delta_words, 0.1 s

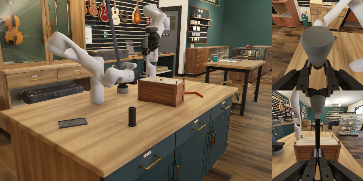R 44 226 1326, 57 8 82, 82 0 -57, 2. L 63 84 1354, -41 64 -65, -85 0 53, 30. Camera 464, 0 24 97, 100 -1 0

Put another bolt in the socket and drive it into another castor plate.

R up 1 tipaway 0 close 2 L up 1 away 1 tipaway 1 close 30
